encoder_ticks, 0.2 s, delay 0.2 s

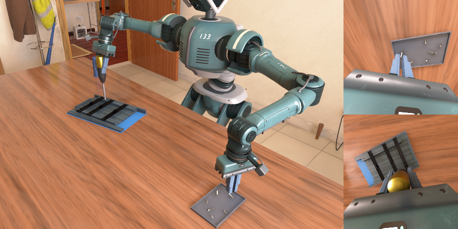R joints 99 75 -85 125 -94 85 -137, 417 -302 179, 32 3 -95, 10 -99 0, 37. L joints 75 73 -83 84 -93 82 80, 449 484 34, 0 -1 -100, 94 -35 0, 8. Torso joints 293. Base. Camera 1020 807 647, -60 -63 -50, -73 69 2
3169,2906,1076,3467,978,3018,495,37,2904,2884,1102,3006,989,2985,2955,8,293,0,0,2048

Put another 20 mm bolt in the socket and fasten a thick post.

3163,2909,1071,3470,969,3008,496,0,2885,2872,1095,2993,980,2960,2966,9,293,0,0,2048
